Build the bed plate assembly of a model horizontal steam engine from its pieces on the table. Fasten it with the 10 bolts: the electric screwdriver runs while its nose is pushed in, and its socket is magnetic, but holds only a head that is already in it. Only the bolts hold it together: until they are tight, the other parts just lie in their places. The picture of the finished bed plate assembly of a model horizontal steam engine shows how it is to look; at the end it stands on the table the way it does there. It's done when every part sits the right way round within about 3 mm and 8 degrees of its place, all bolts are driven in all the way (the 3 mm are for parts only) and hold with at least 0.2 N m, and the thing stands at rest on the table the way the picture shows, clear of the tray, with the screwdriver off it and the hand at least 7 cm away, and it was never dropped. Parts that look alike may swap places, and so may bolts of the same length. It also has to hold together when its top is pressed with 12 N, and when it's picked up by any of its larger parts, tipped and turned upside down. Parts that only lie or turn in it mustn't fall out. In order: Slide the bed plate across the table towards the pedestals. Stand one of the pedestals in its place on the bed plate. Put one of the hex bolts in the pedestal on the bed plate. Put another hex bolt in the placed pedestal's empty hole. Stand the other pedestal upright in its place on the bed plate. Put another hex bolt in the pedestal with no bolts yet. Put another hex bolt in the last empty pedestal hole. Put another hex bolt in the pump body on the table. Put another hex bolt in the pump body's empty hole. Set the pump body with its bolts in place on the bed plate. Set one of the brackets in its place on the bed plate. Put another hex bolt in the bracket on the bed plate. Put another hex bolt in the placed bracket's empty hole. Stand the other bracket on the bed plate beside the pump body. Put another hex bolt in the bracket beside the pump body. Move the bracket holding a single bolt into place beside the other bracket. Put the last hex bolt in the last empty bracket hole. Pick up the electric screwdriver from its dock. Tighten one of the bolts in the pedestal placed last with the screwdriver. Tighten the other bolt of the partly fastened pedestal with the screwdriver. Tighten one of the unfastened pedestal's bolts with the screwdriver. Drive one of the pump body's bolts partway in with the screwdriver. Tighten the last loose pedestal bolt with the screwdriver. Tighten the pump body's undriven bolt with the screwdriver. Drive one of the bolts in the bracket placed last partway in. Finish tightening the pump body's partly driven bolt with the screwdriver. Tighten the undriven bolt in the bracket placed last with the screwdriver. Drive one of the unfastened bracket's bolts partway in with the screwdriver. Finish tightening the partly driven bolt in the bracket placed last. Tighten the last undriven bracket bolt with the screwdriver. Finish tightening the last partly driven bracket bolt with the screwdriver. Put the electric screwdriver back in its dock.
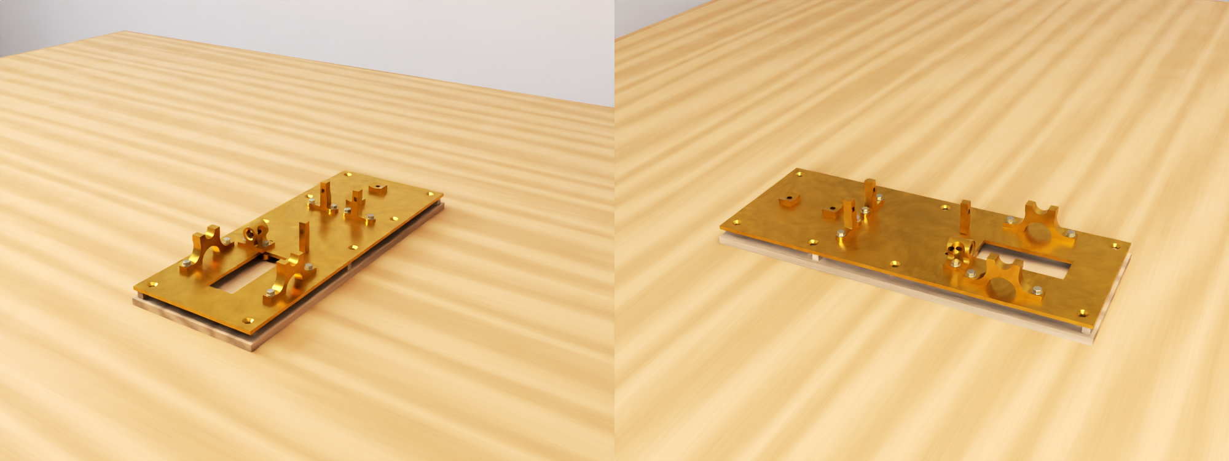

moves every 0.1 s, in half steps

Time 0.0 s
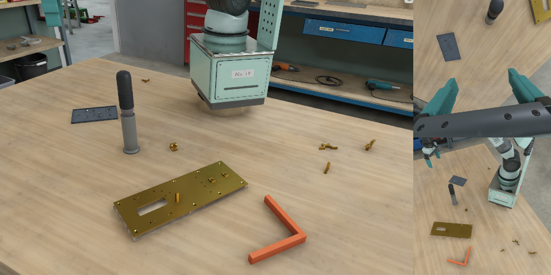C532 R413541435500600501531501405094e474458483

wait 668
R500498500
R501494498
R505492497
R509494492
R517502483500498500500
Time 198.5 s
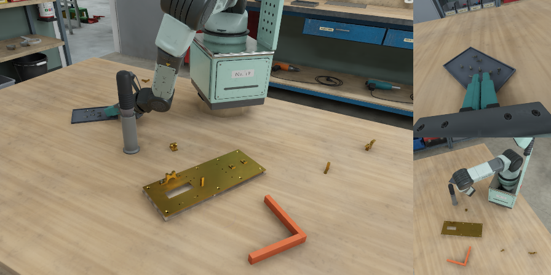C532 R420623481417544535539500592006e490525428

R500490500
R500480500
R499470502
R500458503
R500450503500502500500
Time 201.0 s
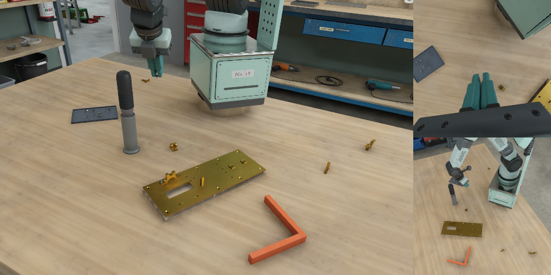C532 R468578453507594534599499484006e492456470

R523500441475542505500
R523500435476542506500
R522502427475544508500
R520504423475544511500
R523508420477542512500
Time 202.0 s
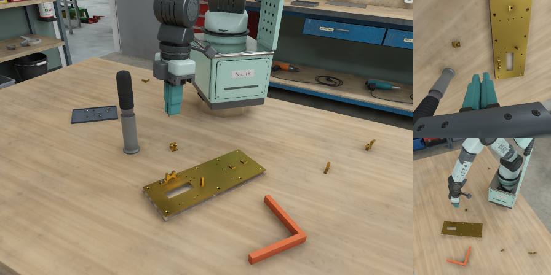C532 R482588410493599492559497419006e505461459

R531554429487532515500
R530556442491526514500
R525558458494518510500
R516562474496512507500
R506560490497506503500
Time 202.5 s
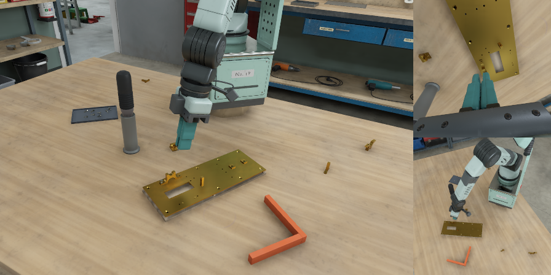C532 R488603398481597488542497410006e521475444

R503556497
R500552500
R502552501
R502542501
R502532504
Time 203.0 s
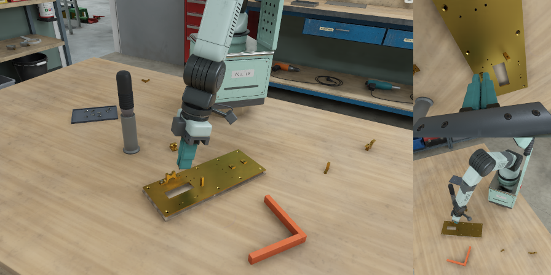C532 R489616398481597487542496409006e519485437

R503522503
R502516501
R500512500
hold
R498502499
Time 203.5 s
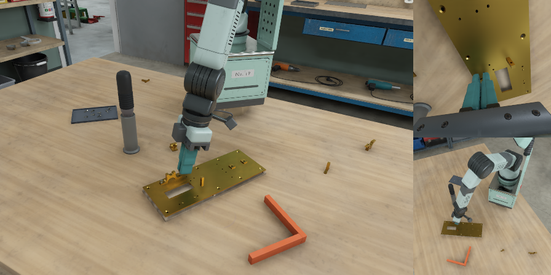C532 R489620399481597487543496410006e519488435

hold
R500500500
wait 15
R498500499
R498502499
hold
R500504500
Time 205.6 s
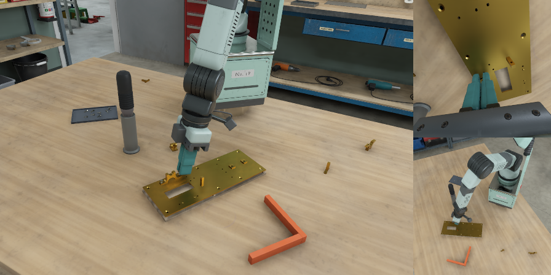C532 R489620398481597487543496410006e518489435

R500506500
R499506502
R499506502
R500506500
R500506500
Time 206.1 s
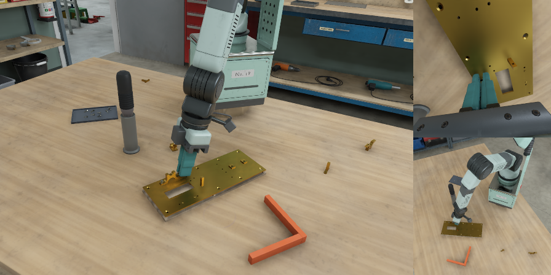C532 R489621398481597487543496410006e518490434

R500506500
R500506500
hold
R500502500
R500500500500500500500
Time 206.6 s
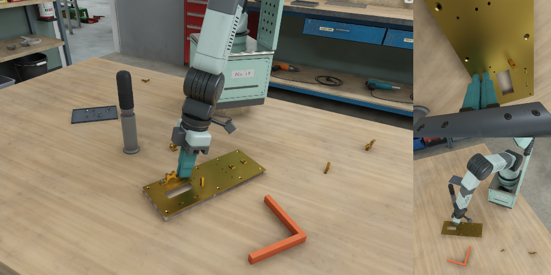C532 R489622398481597487543496410006e518490434

hold
hold
hold
hold
R500500500500500500514
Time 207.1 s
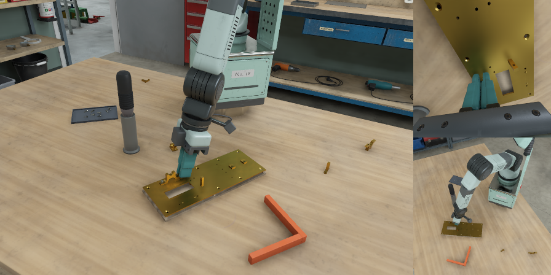C532 R489622398481597487543496410006e518490434

R500500500500500500504
hold
hold
hold
hold
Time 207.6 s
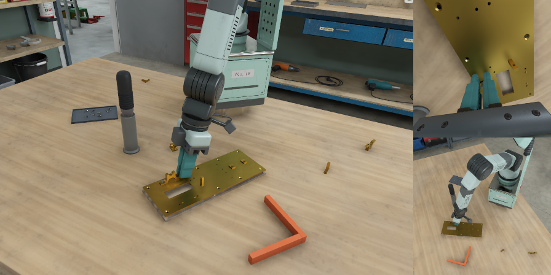C532 R489622398481597487543496410010e518490434

hold
hold
hold
hold
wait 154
R503496500
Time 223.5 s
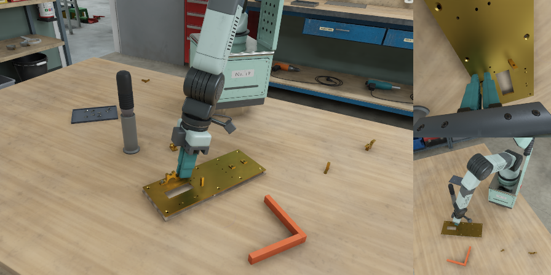C532 R489622398481597487543496410010e518490434

R509488502
R516476503499496502500
R524466502499492502500
R538458498500486503500
R556452495499480504500
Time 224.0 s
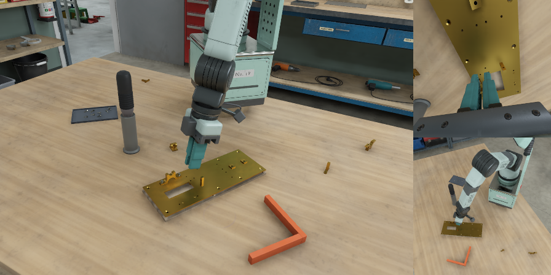C532 R496614398481597485550496413010e523485437

R551462495499482504500e553474524
R523484498e537492512
R506498499e524504502
Re518506500
Re521506500
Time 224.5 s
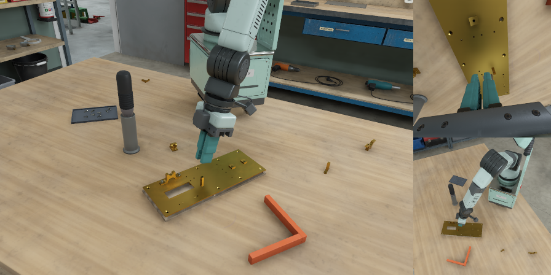C532 R501610398480597483555497416010e533482441

Re523508501
Re526510501
Re531512500
R502500501500500500540e537514502
R527488499499488502540e542500515
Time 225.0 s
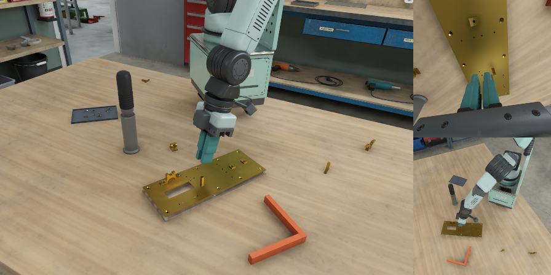C532 R501610398480597483555497417011e541485441

R564472499496474505540
R591472497495466506540
R601486501496462507539
R605496505495462506500
R603500508495462506500
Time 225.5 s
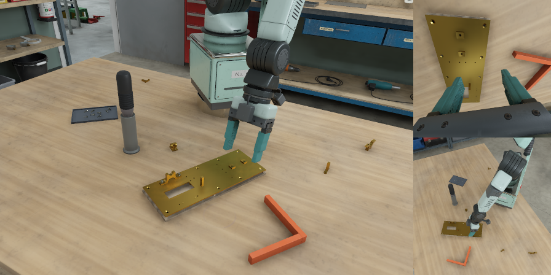C532 R523606398482595474577497436070e551479449

R605500512493462505500
R602500515493460505500
R604500516495462503500e510490516
R610504519495462503500
R610502521492462504500e499494504
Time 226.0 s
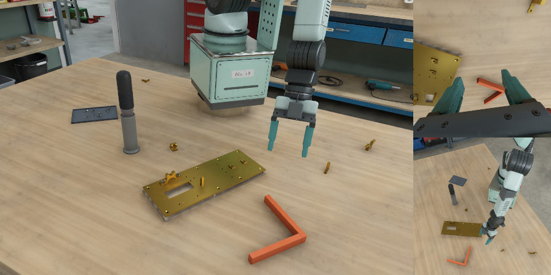C532 R555606403490592462596498471070e557476455

R607498524490462502500e487494497
R605494530492462501500e491496498
R604496537493460502500e500500500
R599498541492460501500e503506497
R594502540493462499500e502512491
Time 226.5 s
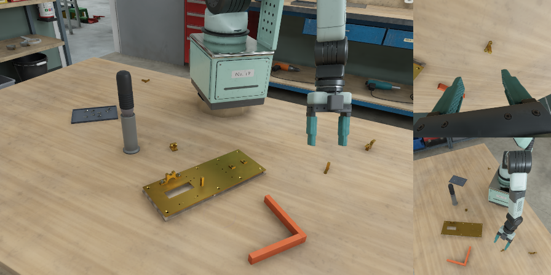C532 R579605411502589454600499504070e556476455

R596502544493462499500e506514490
R597500547491462498500e507518488
R596502557493460496500e509524486
R592506561493462496500e513528485
R591514566493462496500e515540479
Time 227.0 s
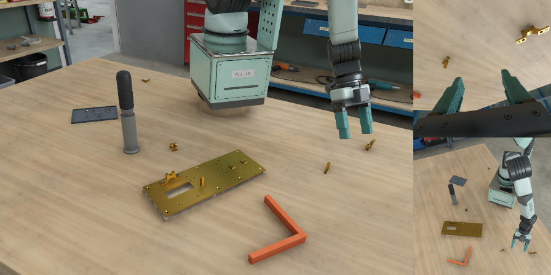C532 R605606425521585452592499538070e559481452

R588520566493464496500e518550476
R575528563494468498500e516562469
R563536558494472498500e519566471
R539528538497482497500
R517512517
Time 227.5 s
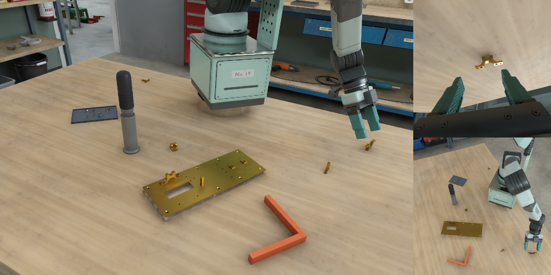C532 R623613441535582455579500562070e564496446

hold
hold
R499500502500498500500
hold
hold
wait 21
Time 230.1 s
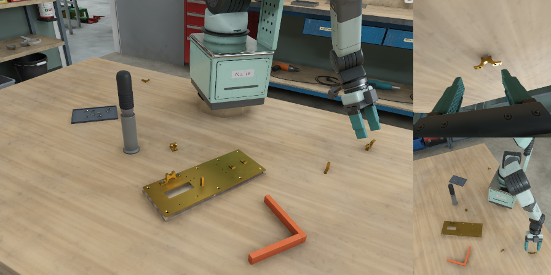C532 R623613441536582455578500562070e564496446

R505514504500498500500
R514536512498494499500
R516546516498492499500
R508538512500494500500
R502528504
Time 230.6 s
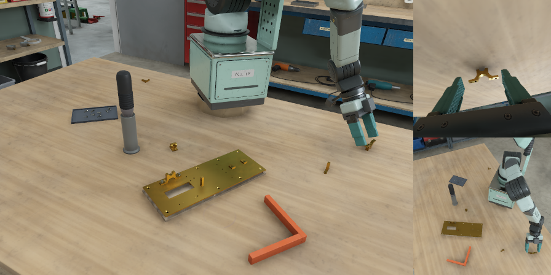C532 R626621443538582456576500565070e567503445

R500498500500500500500
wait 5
R502496501
R502490501
R502480501
R502474501
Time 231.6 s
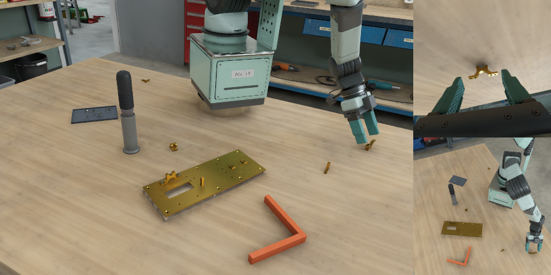C532 R625618443538582456576500565070e567501445

R500476500
R502478501
R502488501
hold
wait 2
R500498500
